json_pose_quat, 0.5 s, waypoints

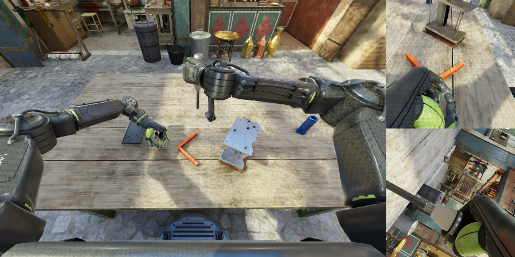R 586 -30 320, 88 -35 -30, 34 94 -9, 0, tips 15 42 123, 21 48 124, 4 46 122, -12 47 122, -27 89 109. L 415 144 67, -73 -12 -67, -28 95 13, 0, tips 18 -39 106, 20 -51 108, 7 -45 63, -10 -43 56, -22 -42 51. Base. Head 0 50. Camera 101 1 578, 64 0 -77, 0 -100 0
{"right": {"position": [0.586, -0.030, 0.320], "rotation": [0.573, 0.113, 0.800, -0.140], "gripper": 0.000, "thumb": [0.015, 0.042, 0.123], "index": [0.021, 0.048, 0.124], "middle": [0.004, 0.046, 0.122], "ring": [-0.012, 0.047, 0.122], "little": [-0.027, 0.089, 0.109]}, "left": {"position": [0.415, 0.144, 0.067], "rotation": [0.406, 0.157, -0.900, -0.004], "gripper": 0.000, "thumb": [0.018, -0.039, 0.106], "index": [0.020, -0.051, 0.108], "middle": [0.007, -0.045, 0.063], "ring": [-0.010, -0.043, 0.056], "little": [-0.022, -0.042, 0.051]}, "base": [0.000, 0.000, 0.000], "head": [0.001, 0.872]}

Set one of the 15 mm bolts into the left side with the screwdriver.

{"right": {"position": [0.585, -0.031, 0.320], "rotation": [0.571, 0.113, 0.801, -0.139], "thumb": [0.023, 0.065, 0.112], "index": [0.018, 0.023, 0.110], "middle": [0.005, 0.045, 0.121]}, "left": {"position": [0.417, 0.147, 0.071], "rotation": [0.431, 0.238, -0.870, 0.001], "thumb": [0.019, -0.042, 0.104], "index": [0.020, -0.047, 0.106], "middle": [0.007, -0.045, 0.064]}, "base": [0.000, 0.001, 0.000]}
